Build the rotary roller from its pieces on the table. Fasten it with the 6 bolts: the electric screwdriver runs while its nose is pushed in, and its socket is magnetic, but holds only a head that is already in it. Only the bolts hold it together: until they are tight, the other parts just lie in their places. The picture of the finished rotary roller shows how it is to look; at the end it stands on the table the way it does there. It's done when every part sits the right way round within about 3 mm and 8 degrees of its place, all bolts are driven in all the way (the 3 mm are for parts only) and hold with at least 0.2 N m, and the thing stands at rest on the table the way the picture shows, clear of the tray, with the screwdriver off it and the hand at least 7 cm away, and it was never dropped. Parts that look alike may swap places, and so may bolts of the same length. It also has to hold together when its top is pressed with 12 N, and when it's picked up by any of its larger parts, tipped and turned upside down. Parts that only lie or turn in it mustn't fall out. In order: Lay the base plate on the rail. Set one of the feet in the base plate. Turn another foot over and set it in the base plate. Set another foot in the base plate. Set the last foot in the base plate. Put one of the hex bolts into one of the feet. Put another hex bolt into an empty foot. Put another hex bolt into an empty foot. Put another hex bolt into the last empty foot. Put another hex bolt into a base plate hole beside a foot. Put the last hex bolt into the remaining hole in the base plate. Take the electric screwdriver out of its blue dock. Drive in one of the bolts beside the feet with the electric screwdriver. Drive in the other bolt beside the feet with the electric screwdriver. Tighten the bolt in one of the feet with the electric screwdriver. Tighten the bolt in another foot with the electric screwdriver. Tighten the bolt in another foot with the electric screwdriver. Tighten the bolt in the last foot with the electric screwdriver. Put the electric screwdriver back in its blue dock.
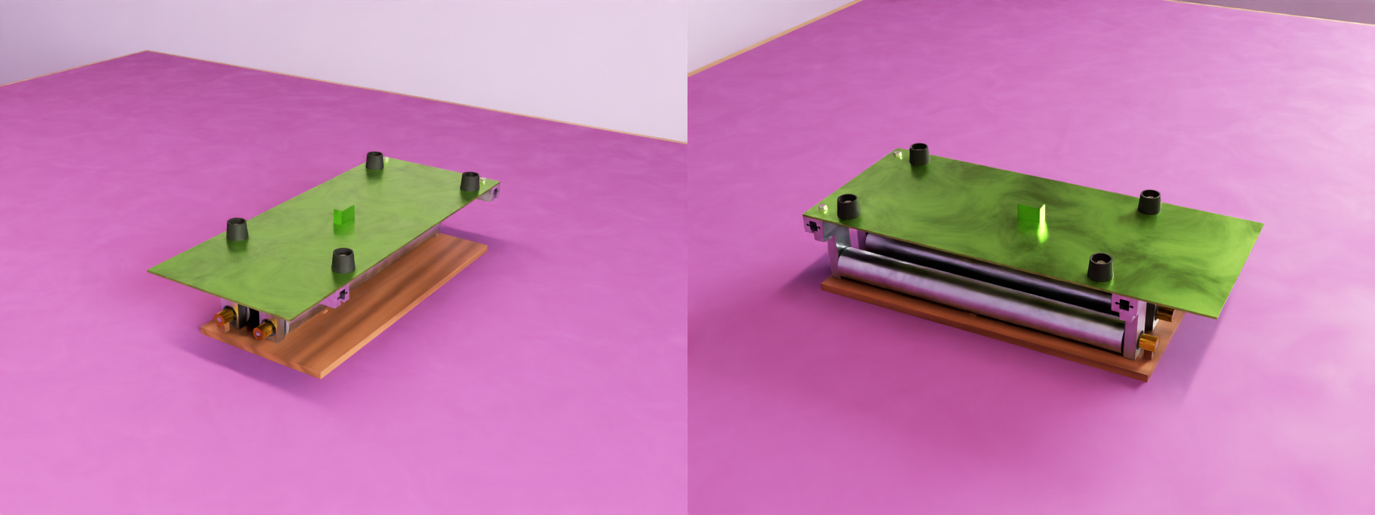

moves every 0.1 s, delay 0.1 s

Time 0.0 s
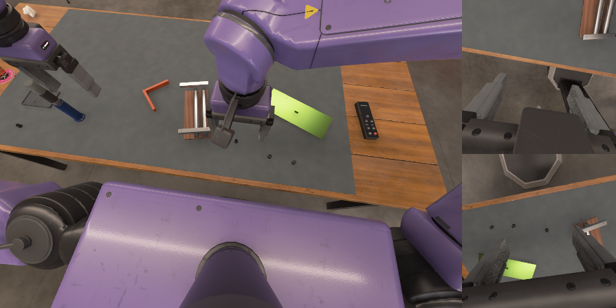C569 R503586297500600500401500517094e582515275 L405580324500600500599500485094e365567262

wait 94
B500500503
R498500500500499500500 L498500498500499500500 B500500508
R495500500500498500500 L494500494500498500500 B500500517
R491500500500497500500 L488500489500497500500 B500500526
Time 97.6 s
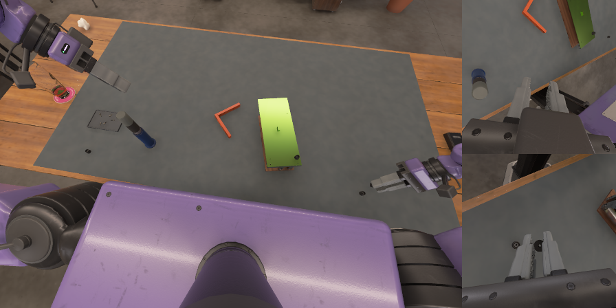C569 R619644276439578484428454552016e621533245 L434584328558582498567452443027e365569261

R429479526510500516500 L561533509506517475500
R430480525510500516500e495493500 L561534509506516476500
R431480525510500515500e496495504 L561535507505515477500
R432481526509500515500 L561535505505515477500
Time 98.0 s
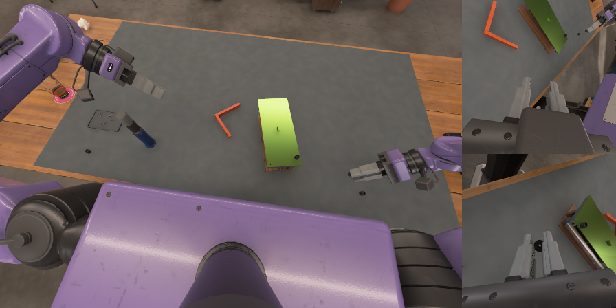C569 R597637284427568492436438545016e618529246 L453594331576565489540441430027e366568266

R431482527509500515500 L560535504505516477500
R430483527509500515500 L560534503505516476500
R430483527509501515500 L561534502505517476500e527508556
R430483526509501515500e510519502 L562533501505517474500
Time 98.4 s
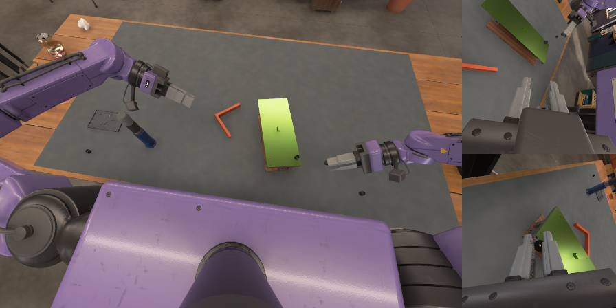C569 R576632292418557498447425539016e619530247 L471604332586545477512438422027e371566279

R429483526509501515500 L561532498506519472500e540527559
R429483526510500515500e513527511 L559527495506520470500
R431484526510500515500 L556524490506521469500e550543549
R432484527510501516500 L552516486506520471500
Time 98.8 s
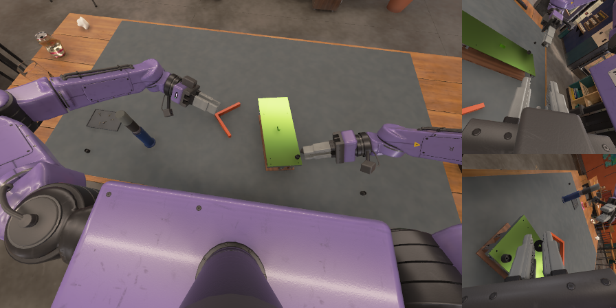C569 R555626301410544502459414531016e621535248 L489612332589522461479444420027e382570298

R433484529511501517500 L545511483505516475500
R433484530512501518500 L537506483503512482500
R433484531513501520500 L526502486
R435486530514501521500 L517500490
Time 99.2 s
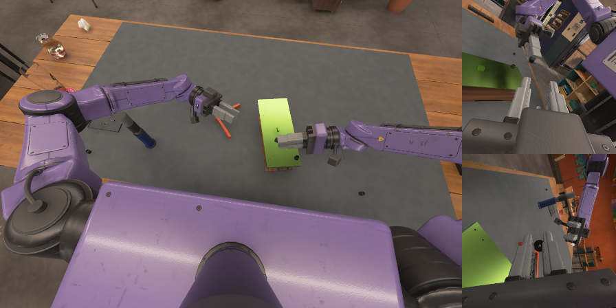C569 R534623310404528506474406520016e623547257 L503618327584502446452456424027e396583308

R439488528514502522500
R448490524512502520500
R461492519509502515500
R475495513506502510500
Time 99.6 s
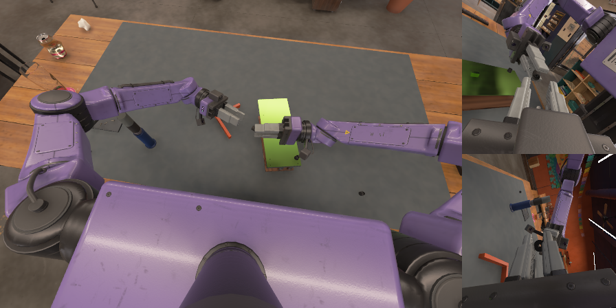C569 R516620318401506508495400506016e620561269 L506618325583500445450458425027e399585310

R487497508
R494499503
hold
hold
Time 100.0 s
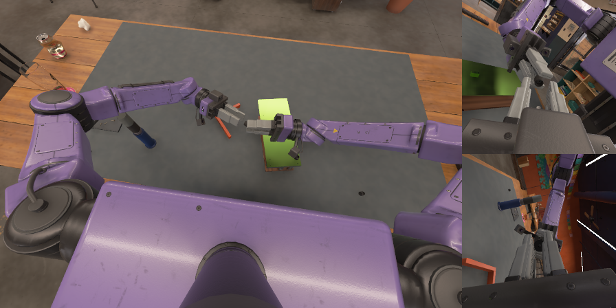C569 R511619321400499510501400502016e618567274 L506618325583500445450458425027e399585310

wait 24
L501501499
L503501497
L506501495
L508501493
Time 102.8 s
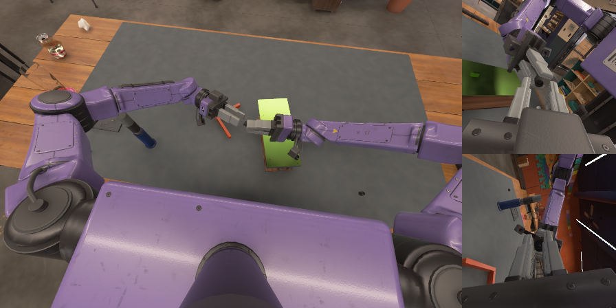C569 R511619321401499510501400502016e618567274 L506618325583500445450457425027e399585310

L508501493
L507500494
L505500496
hold
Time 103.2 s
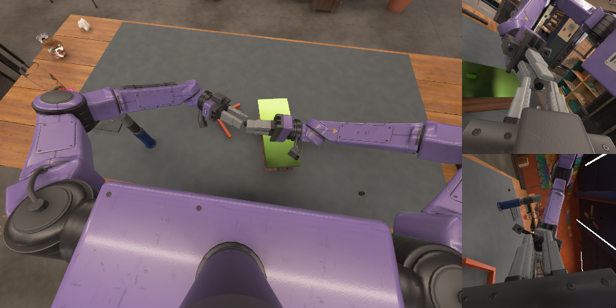C569 R511619321401499510501400502016e618567274 L509618323583500445450457425027e400585310

hold
hold
L501500500500500500473
hold
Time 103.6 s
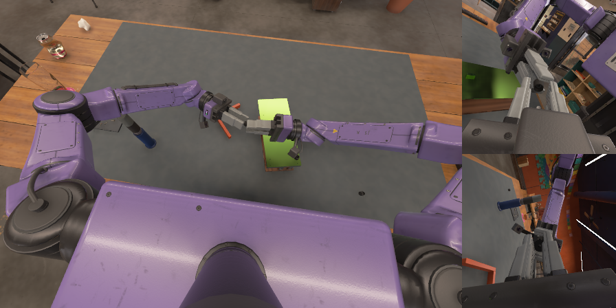C569 R511619321401499510501400502016e618567274 L509618323583500445450457425027e400585310

hold
hold
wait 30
R500500500500499500515
R500500500500499500512
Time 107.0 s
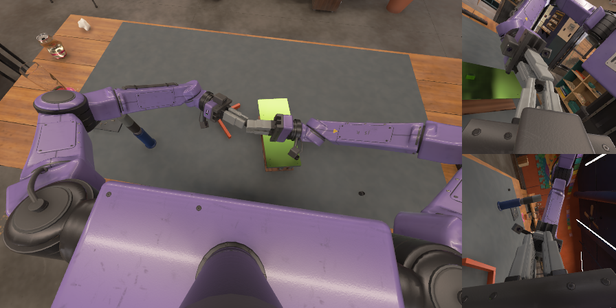C569 R511619321401499510501400502016e618567274 L509618323583500444450458425014e400585310

hold
R500500500500500500500
hold
R503500498500500499500 L499500500
R509500495501499497500 L498500501
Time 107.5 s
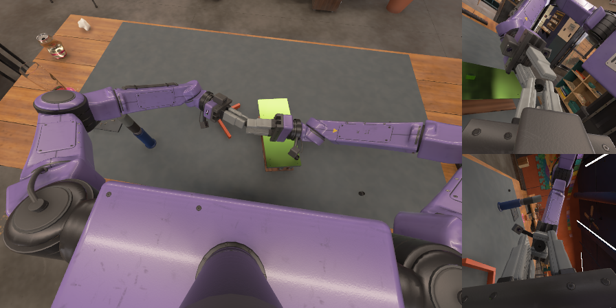C569 R511619321400499509501400502028e618567274 L509618323583500445450457425014e400585310

R520503488502497492500 L494500503502501500500
R532505481504495485500 L489501505505503501500
R545509475506493479500 L486502506511507504500
R554511471507491474500e511451464 L485504506518511507500
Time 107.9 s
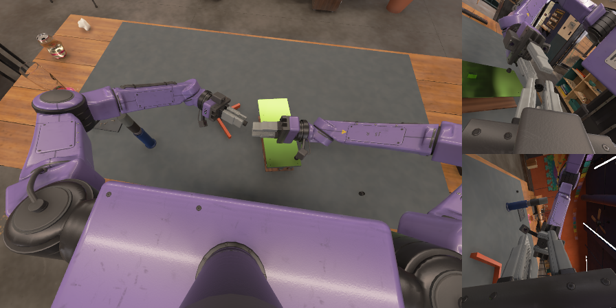C569 R517620317401508507492400500028e620563270 L508619324582502443449459424014e400585310

R562514469507490472500 L491506501526516511500
R567515468507490472500 L499508495532519513500
R571516468507490474500 L509510488535522515500
R572518469506491476500 L518511482537523515500
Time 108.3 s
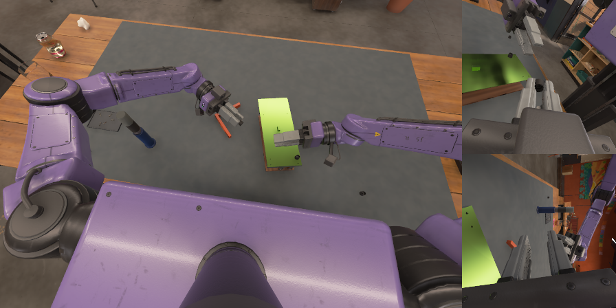C569 R536623308406535499465407491028e623548258 L505619324571526435440474424014e402578313

R572519470505491477500 L528512476537523516500
R572519472505492478500 L535514472538522515500
R571518472505492478500 L540516470538522515500
R570518472505492479500e486466483 L542518469538522515500e561462514
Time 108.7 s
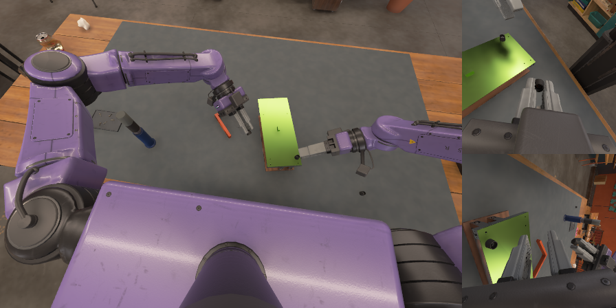C569 R557628299417556495446418482028e623538247 L513623317548561437425491434014e411568318

R569518472505492479500e480463494 L542520471538523515500
R569519473505492479500e474462505 L541521473538523515500
R570521474505492478500e472464512 L537523477538523514500
R570522474505492477500e473470515 L533526481537522514500
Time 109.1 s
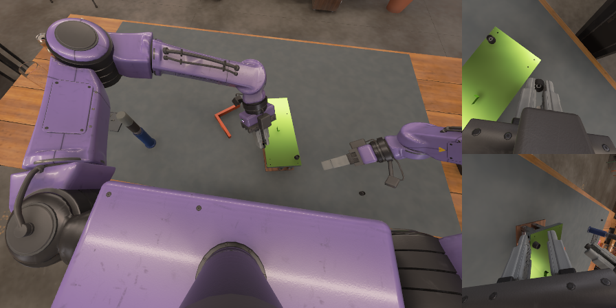C569 R578634290432573492431433473028e618528243 L526630308523588458412501453014e431557322

R571523473506491476500e476477515 L525529487535520513500
R571524472506491475500e479482515 L518531492531518512500
R572527473507490473500 L511530497524514509500
R571529474507490471500 L506527499516509506500
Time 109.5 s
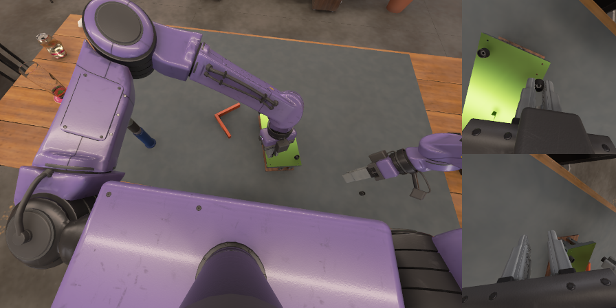C569 R599641282452587492420453463028e611520247 L534639303504599490403501474014e455547318

R566533477507489469500 L503521501
R559535481508489467500 L500515501504502501500
R546536486507490471500 L500509500
R532534491506491476500 L499505500
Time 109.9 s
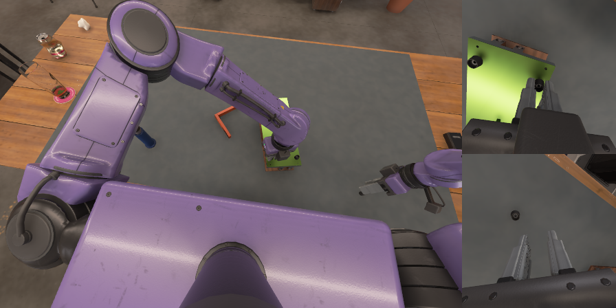C569 R618651275482598496414482452028e609519251 L535645304500600500402500480014e464547315

R520527495504494484500
R510520497
hold
R501505500
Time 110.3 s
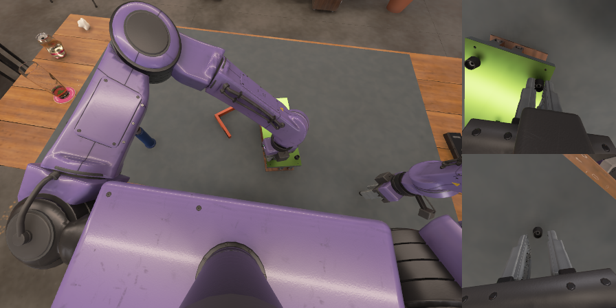C569 R625659273499600499416498446028e609523258 L535646303500600501402500480014e465547314

R500502500
hold
hold
hold
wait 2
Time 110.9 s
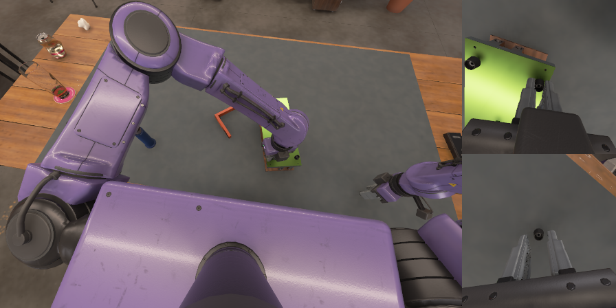C569 R625660273500600499416499446028e610524259 L535646303500600501402500480014e465547314

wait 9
L500501499
hold
L500502499
L499502499
hold
hold
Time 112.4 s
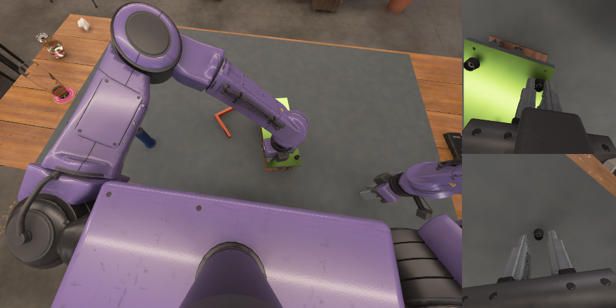C569 R625660273500600499416499446028e610524259 L535647303500600501402500480014e465547314

hold
L500500500
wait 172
L500500500500500500515
L500500500500500500511
hold
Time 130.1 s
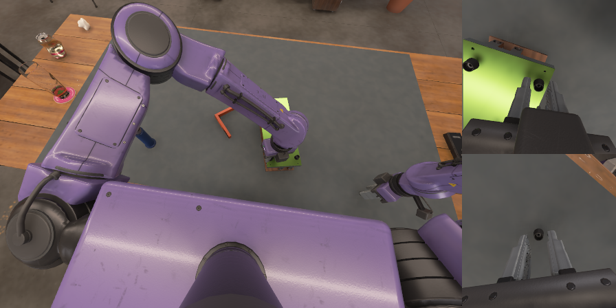C569 R625660273500600499416499446028e610524259 L535647303500600501402500480029e465548314

hold
R500500500
R500504500 L499497500
R501508500 L499494500
R501512500 L500488500
R501514500 L500482500
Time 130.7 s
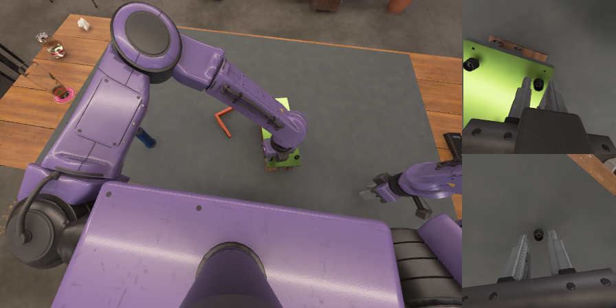C569 R625661273500600499416499446028e610525260 L535646303500600501402500480025e465547314

R500512501 L500475500
R499509500 L499471500
L499473500
R500502500 L499478500e493491499
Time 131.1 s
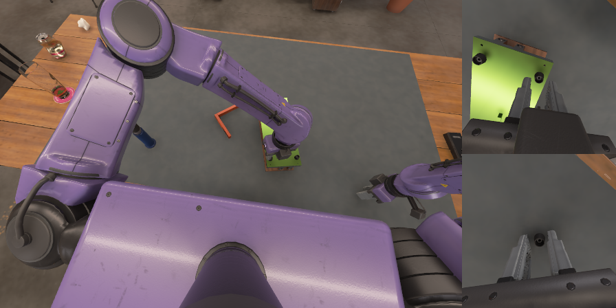C569 R625665273499600499416499446028e612528261 L535640303500600501402500480025e463543314

R500501500 L499486499
L500492500
hold
R500500500500500500473
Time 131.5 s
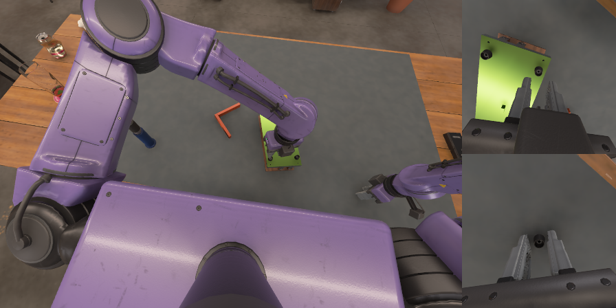C569 R625666273500600499416499446028e612529262 L535634303500600501402500480025e461541313

hold
hold
hold
hold
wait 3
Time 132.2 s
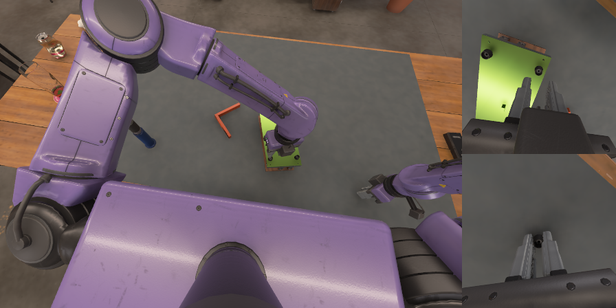C569 R625666273500600499416499446015e612529261 L535634303500600501402500480025e461541313

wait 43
R500497500
R499492500
R497483503500497500500
R493473507500492500500
R485465516500485500500
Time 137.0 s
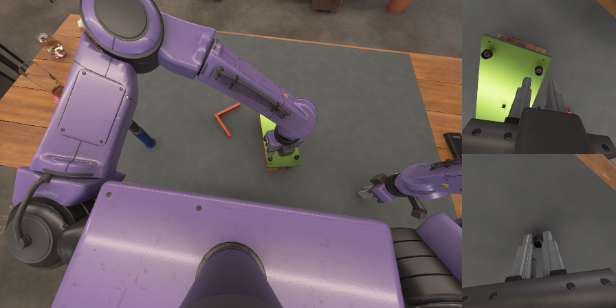C569 R625663273500600499417499445015e611527261 L534634303500600501402500480025e461541313

R476461525500479500500
R468463535500476500500
R463467542500476500500
R460473547500478500500
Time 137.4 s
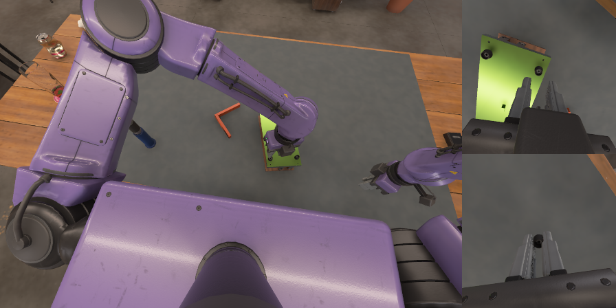C569 R618652281500600500430500429015e603518260 L535634303500600501402500480025e461541313

R457477550500480500500
R456480551500482501500
R454482553500483501500
R453483554500483501500e470496518
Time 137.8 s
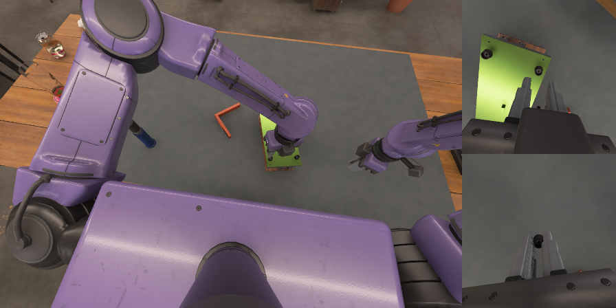C569 R605644297501600499447500415015e593513265 L535634303500600501402500480025e461541313

R452484555501483501500
R451486555501484501500
R451488555501484501500
R452489555501484500500
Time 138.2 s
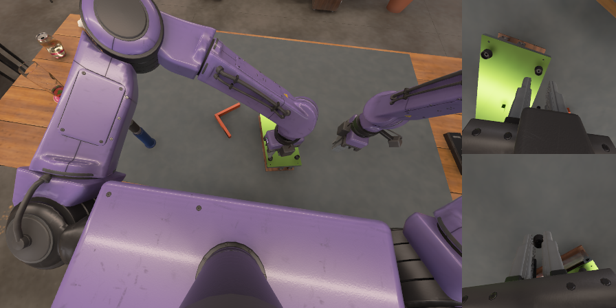C569 R591639313500600499463500407015e584512271 L535634303500600501402500480025e461541313

R453490555500483500500
R453492555500483500500
R453494555500482501500
R453498554501480501500
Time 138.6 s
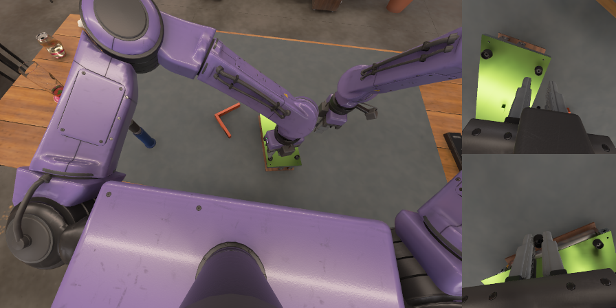C569 R577637330501600499480499402015e577515278 L535634303500600501402500480025e461541313

R454502553501477501500
R458509549501475501500
R463517543501475500500
R472523533501478500500
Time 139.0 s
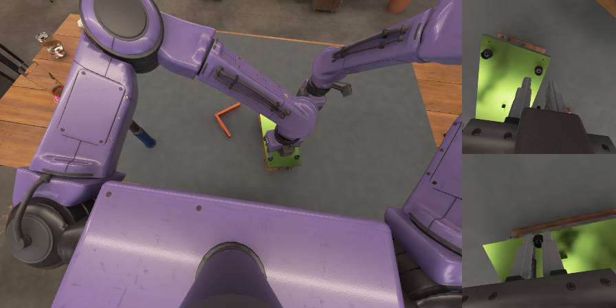C569 R563637346500600499504499400015e572522286 L535634303500600501402500480025e461541313

R482527522501483500500
R490524512
R496519505
R499511502501498500500
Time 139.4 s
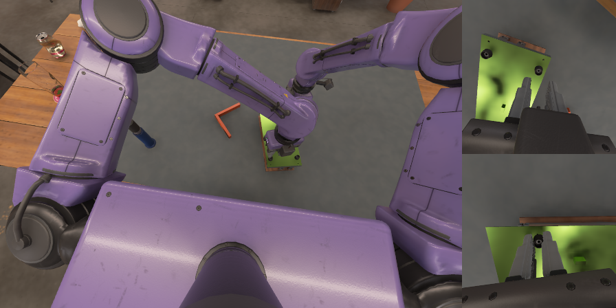C569 R557645353500600499521499402015e570531293 L535634303500600501402500480025e461541313

hold
hold
hold
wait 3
R500500500
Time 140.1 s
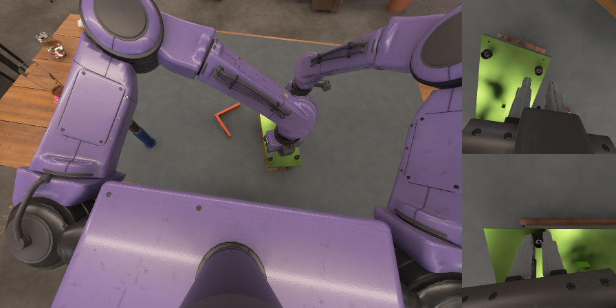C569 R557647354500600500522500402015e570533294 L535634303500600501402500480025e461541313

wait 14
R500501500
hold
R500502500
R500503500
hold
R501502500
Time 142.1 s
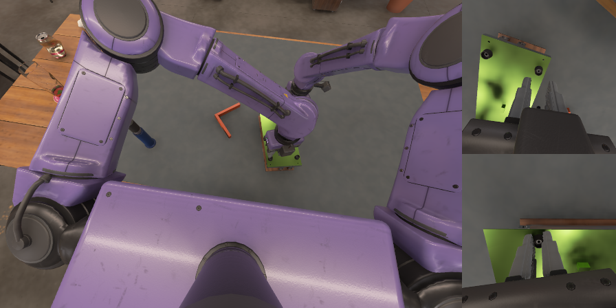C569 R557648354500600500522500402015e570534295 L535634303500600501402500480025e461541313

hold
hold
hold
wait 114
Le494515508
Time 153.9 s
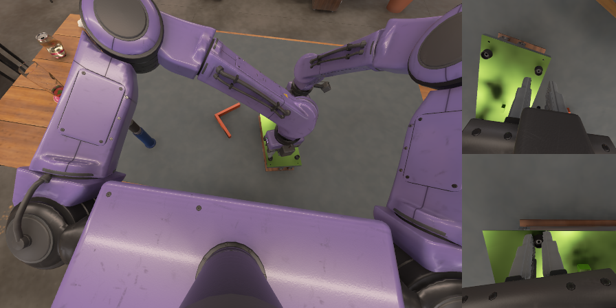C569 R557648354500600500522500402015e570534295 L535634303500600501402500480025e461541313

Le489530515
Le484545520
Le484552519
Le485556515
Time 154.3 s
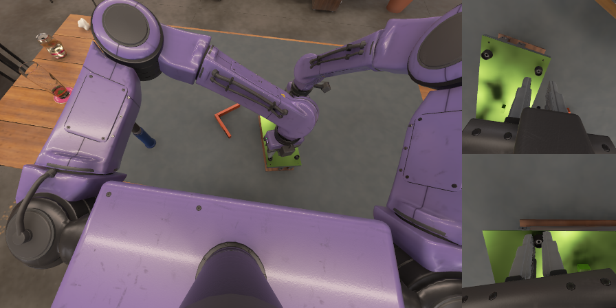C569 R557648354500600500522500402015e570534295 L535634303500600500402500481025e459547317

Le487558511
R500500499 Le489560507
Re499499501 Le492560502
Le495553499
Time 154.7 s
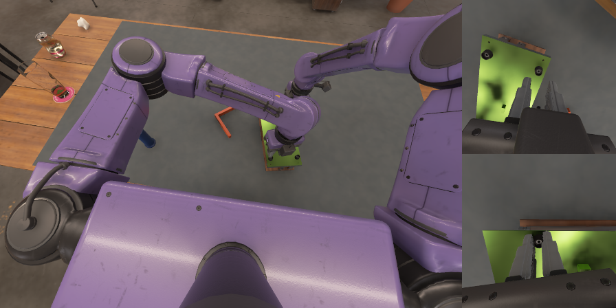C569 R557647354500600500522500403015e570533295 L535632303500600500402500481025e454563321

hold
hold
hold
R500500500
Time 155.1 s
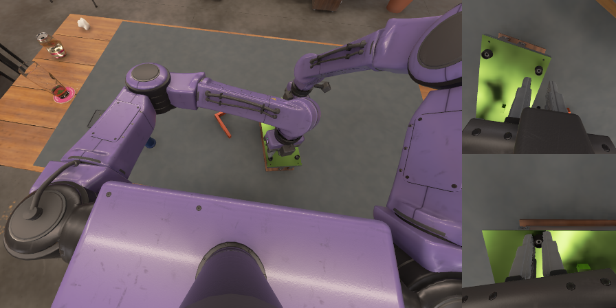C569 R557648354500600500522500402015e570534295 L535634303500600500402500480025e453577321

hold
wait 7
R500500500500500500514
R500500500500500500510
R500499500 L500498500
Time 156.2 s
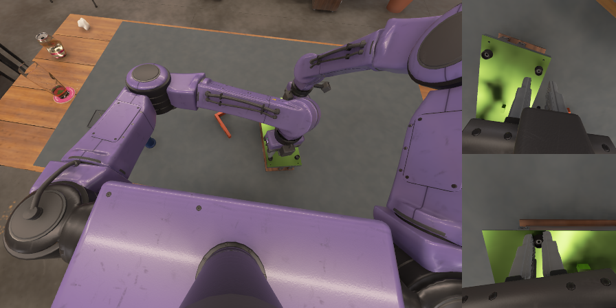C569 R557648354500600500522500402028e569534295 L535634303500600501402500480025e453577321

R500495500 L500494500
R500489499500502500500 L498485500500500500505
R501482498500506500500 L495473501500499500500e495484503
R503477495500513500506 L489460501500497500497
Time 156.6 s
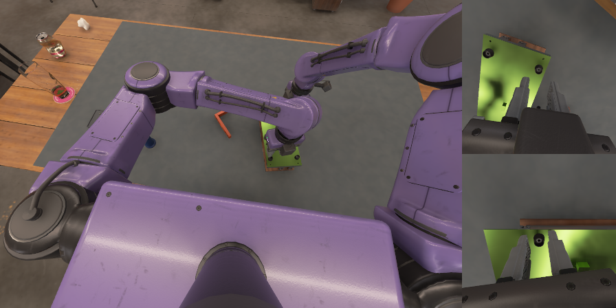C569 R557646354500600500521500402028e569533294 L534631303500600501402500481030e453576321

R507477489500521500500 L482450501500495500500e483468504
R511479482499530500500 L472446502500494500500
R516485474499536500500 L463447502500494500500
R520490468499538500500 L453453503500494501500e455467501
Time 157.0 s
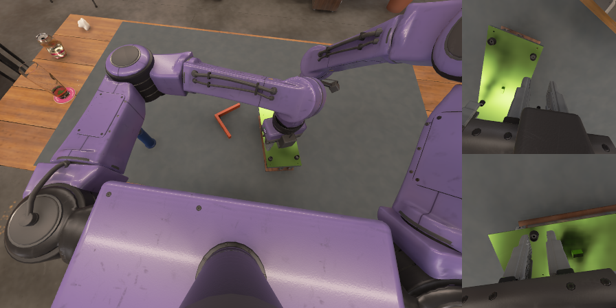C569 R559640350500600500499500400025e569528291 L529618304501600501403501476027e449569322

R522493465500538500500 L446459504499494501500
R521495467500533500500 L440465505499494501500
R517495473500526500500 L436470506499495501500e436481491
R512497481499517500500 L433475505499495501500
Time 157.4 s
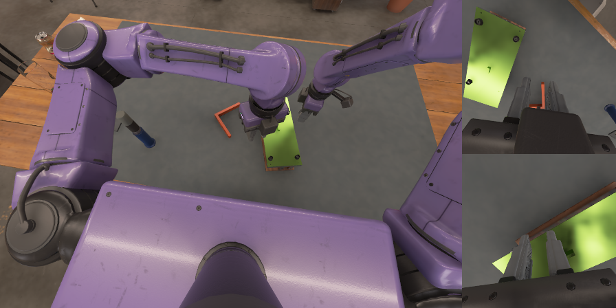C569 R566637340500600500461500408025e568519285 L513603305501600501405501470027e434558322

R507498489499510500500 L430481505500495501500e430493481
L429487505500495501500
L429491505499495501500
L429493505499496501500e430506462
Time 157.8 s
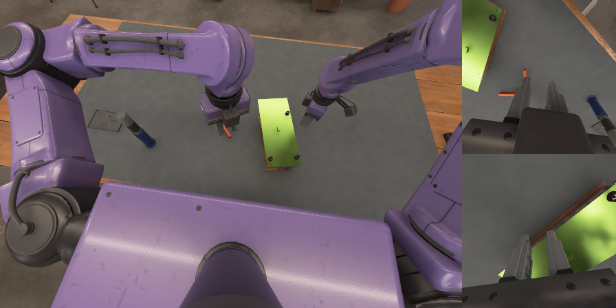C569 R568637337500600500451500413025e568517283 L492599307501600501406501465027e412555318

L428495504499496501500
L427498504500496501500
L427500504500496501500
L427502504500496501500
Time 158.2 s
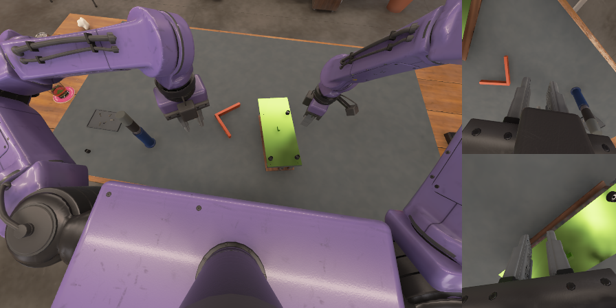C569 R568636337500600500451499413025e568517282 L470596309501600501408501461027e391557305

L428504504499496501500
L428506505499496501500
L430508505499496501500
L430510505500496501500
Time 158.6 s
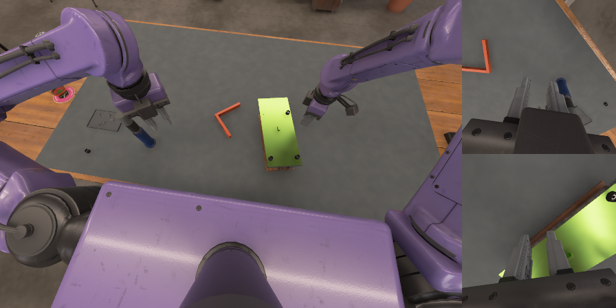C569 R568636337500600499451499413025e568517282 L449597311501600500410501457027e373561285

L430512505500496501500e479512428
L429513505500496501500
L428515504500496501500
L429516503500496501500e497509438
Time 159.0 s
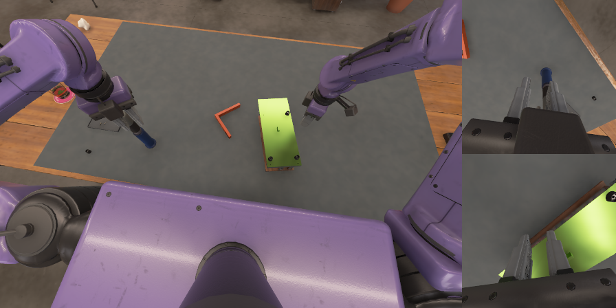C569 R568637337500600499451499413025e568518283 L428602313501600500411501454027e365567263

L429518503500496501500
L430520503499496501500
L430523504499496501500
L430524504500496501500
